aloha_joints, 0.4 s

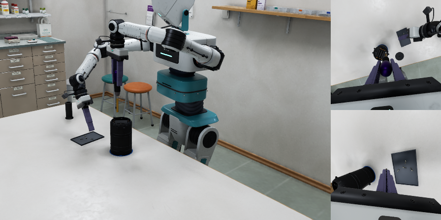R joints 82 33 -108 72 -61 55 32, 523 -108 77, -7 46 -88, -12 -89 -45, 2. L joints 113 15 -94 88 -68 93 -108, 440 22 346, 1 -1 -100, 0 -100 1, 35. Torso joints 400. Base. Camera 1179 1447 805, -55 -76 -35, -82 57 4
[1.971, 0.264, -1.642, 1.529, -1.186, 1.620, -1.881, 0.27, 1.435, 0.567, -1.877, 1.260, -1.064, 0.966, 0.563, 0.01, 0.400, 0.000, 0.000, 0.000]

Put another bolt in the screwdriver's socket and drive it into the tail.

[1.972, 0.261, -1.641, 1.527, -1.183, 1.622, -1.880, 0.00, 1.221, 0.707, -1.602, 1.303, -0.898, 1.011, -0.260, 0.00, 0.400, 0.000, 0.000, 0.000]
